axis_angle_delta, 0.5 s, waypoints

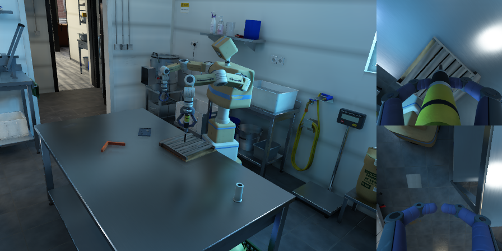R 391 -520 92, 0 1 -100, 97 23 0, 6, tips 0 -12 130, 0 11 130. L 496 420 210, 0 0 -100, 91 -41 0, 24, tips 0 22 130, 0 -19 130. Base. Camera 1110 1997 894, -34 -86 -37, -94 34 7

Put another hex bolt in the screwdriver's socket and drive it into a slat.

right position: 0.0 -0.1 0.0; gripper: 0.6; thumb: 0.0 0.0 0.0; index: 0.0 0.0 0.0
left position: 0.0 -0.1 0.1; rotation: -0.07 -0.97 -0.22 0.1; gripper: 0.9; thumb: 0.0 -2.0 -1.2; index: 0.0 2.9 -2.1
base: 0.3 1.4 -10.1
